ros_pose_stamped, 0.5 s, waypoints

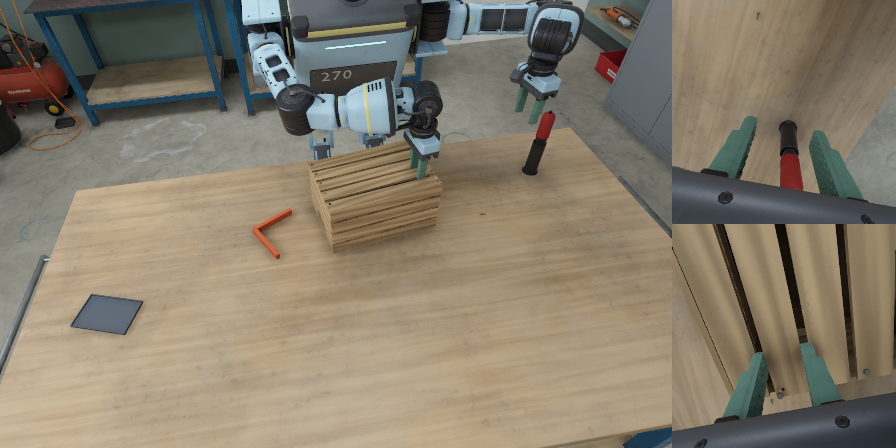R 460 112 173, 0 -1 -100, -99 -16 0, 33. L 399 420 265, 0 0 -100, -99 -16 0, 52. Base. Camera 1331 -203 931, -68 7 -73, 15 99 -4
right_pose: {position: {x: 0.4599, y: 0.1122, z: 0.1725}, orientation: {x: 0.763, y: -0.646, z: 0.001, w: 0.003}}
right_gripper: {position: 0.0329}
left_pose: {position: {x: 0.3988, y: 0.4197, z: 0.2654}, orientation: {x: 0.762, y: -0.648, z: 0.000, w: 0.000}}
left_gripper: {position: 0.0520}
base: {forward: 0.0000, left: 0.0000, turn_left: 0.000}

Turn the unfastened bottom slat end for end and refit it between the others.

right_pose: {position: {x: 0.4599, y: 0.1121, z: 0.1725}, orientation: {x: 0.762, y: -0.647, z: 0.000, w: 0.003}}
right_gripper: {position: 0.0479}
left_pose: {position: {x: 0.3988, y: 0.4197, z: 0.2655}, orientation: {x: 0.761, y: -0.648, z: 0.000, w: 0.000}}
base: {forward: -0.0001, left: 0.0000, turn_left: 0.000}
